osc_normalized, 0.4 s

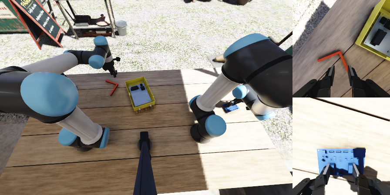R 259 -727 42, 0 0 -100, -26 97 0, 50. L 532 227 171, 0 0 -100, -74 -67 0, 33. Camera -94 -4 847, 50 -3 -87, -6 -100 0

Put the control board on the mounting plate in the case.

[0.066, 0.262, 0.173, -0.007, -0.005, 0.091, 0.04, 0.000, -0.001, 0.000, 0.000, 0.000, 0.000, 0.23]
